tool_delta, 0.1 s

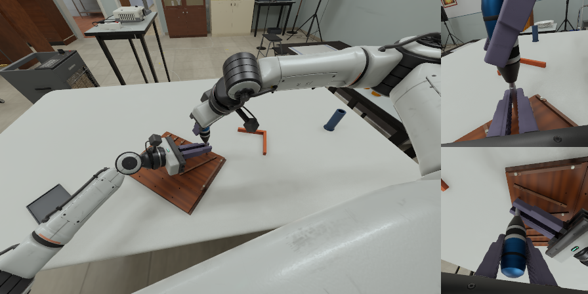R -63 336 365, -39 83 40, -71 1 -71, 37. L -51 431 359, 79 35 51, 54 1 -84, 11. Base. Head -20 50. Camera 496, 0 77 64, 100 0 0

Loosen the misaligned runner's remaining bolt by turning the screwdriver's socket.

R501502499489501485490 L499500500510499495489 B500500500
